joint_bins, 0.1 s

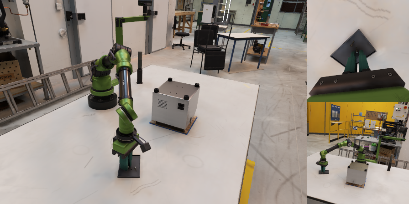R joints 28 59 -24 64 -137 -74 -31, 416 -361 15, -3 0 -100, 0 -100 0, 12. Camera 752 -830 563, -40 80 -45, 88 47 5

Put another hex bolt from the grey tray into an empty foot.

128 128 128 127 128 127 129 0
